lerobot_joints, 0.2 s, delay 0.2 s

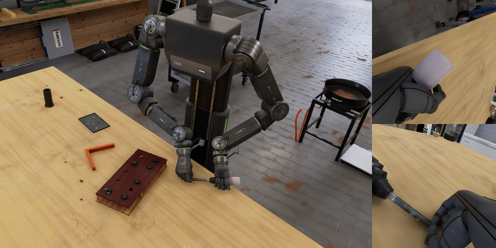R joints 17 8 -80 86 -12 -50 83, 310 151 757, -10 36 -93, 97 26 0, 0, tips 14 33 90, 16 43 91, 6 37 55, -8 35 48, -18 35 44. L joints -29 29 -30 104 -63 -61 -101, 323 302 810, 95 30 11, 2 -41 91, 0, tips 30 -53 87, 17 -30 59, 5 -29 59, -7 -25 56, -18 -25 54. Torso joints 817. Base. Camera 1280 594 1787, -73 -37 -57, -50 86 8
{"right_j1.pos": 16.8, "right_j2.pos": 8.1, "right_j3.pos": -79.9, "right_j4.pos": 86.4, "right_j5.pos": -12.2, "right_j6.pos": -49.7, "right_j7.pos": 82.7, "right_grip.pos": 0, "right_thumb_x.pos": 14.4, "right_thumb_y.pos": 33.1, "right_thumb_z.pos": 89.5, "right_index_x.pos": 16.2, "right_index_y.pos": 42.8, "right_index_z.pos": 90.8, "right_middle_x.pos": 5.5, "right_middle_y.pos": 36.9, "right_middle_z.pos": 54.6, "right_ring_x.pos": -8.4, "right_ring_y.pos": 35.2, "right_ring_z.pos": 48.4, "right_little_x.pos": -18.2, "right_little_y.pos": 35.0, "right_little_z.pos": 43.8, "left_j1.pos": -29.1, "left_j2.pos": 28.8, "left_j3.pos": -29.7, "left_j4.pos": 104.3, "left_j5.pos": -63.0, "left_j6.pos": -61.4, "left_j7.pos": -101.1, "left_grip.pos": 0, "left_thumb_x.pos": 29.6, "left_thumb_y.pos": -53.0, "left_thumb_z.pos": 86.7, "left_index_x.pos": 16.6, "left_index_y.pos": -30.2, "left_index_z.pos": 59.0, "left_middle_x.pos": 4.7, "left_middle_y.pos": -28.9, "left_middle_z.pos": 58.9, "left_ring_x.pos": -7.4, "left_ring_y.pos": -25.4, "left_ring_z.pos": 55.5, "left_little_x.pos": -17.8, "left_little_y.pos": -24.6, "left_little_z.pos": 53.6, "t1.pos": 817.4, "forward.pos": 0.0, "left.pos": 0.0, "turn_left.pos": 0.0}

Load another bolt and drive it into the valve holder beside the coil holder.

{"right_j1.pos": 16.8, "right_j2.pos": 7.7, "right_j3.pos": -80.0, "right_j4.pos": 85.8, "right_j5.pos": -12.2, "right_j6.pos": -49.5, "right_j7.pos": 82.7, "right_grip.pos": 0, "right_thumb_x.pos": 14.5, "right_thumb_y.pos": 35.1, "right_thumb_z.pos": 88.6, "right_index_x.pos": 16.1, "right_index_y.pos": 40.9, "right_index_z.pos": 89.9, "right_middle_x.pos": 5.5, "right_middle_y.pos": 37.0, "right_middle_z.pos": 54.5, "right_ring_x.pos": -8.5, "right_ring_y.pos": 35.3, "right_ring_z.pos": 48.3, "right_little_x.pos": -18.0, "right_little_y.pos": 35.0, "right_little_z.pos": 43.7, "left_j1.pos": -29.5, "left_j2.pos": 29.1, "left_j3.pos": -29.2, "left_j4.pos": 104.8, "left_j5.pos": -63.0, "left_j6.pos": -62.0, "left_j7.pos": -101.2, "left_grip.pos": 0, "left_thumb_x.pos": 28.3, "left_thumb_y.pos": -55.5, "left_thumb_z.pos": 85.2, "left_index_x.pos": 17.7, "left_index_y.pos": -39.2, "left_index_z.pos": 46.2, "left_middle_x.pos": 4.5, "left_middle_y.pos": -36.9, "left_middle_z.pos": 48.8, "left_ring_x.pos": -8.6, "left_ring_y.pos": -34.5, "left_ring_z.pos": 43.7, "left_little_x.pos": -18.2, "left_little_y.pos": -33.6, "left_little_z.pos": 38.6, "t1.pos": 817.1, "forward.pos": 0.0, "left.pos": 0.2, "turn_left.pos": 0.0}
